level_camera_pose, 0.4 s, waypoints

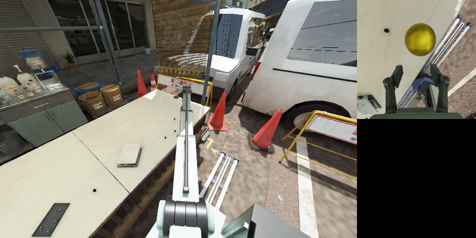R 71 687 970, 0 100 0, 99 0 -11, 65. Base. Head -54 39. Camera 871, 0 63 78, 100 0 0
R518672493500600500599500489065 B500500500 E500500

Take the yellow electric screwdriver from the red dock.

R518673494500600500599500488065
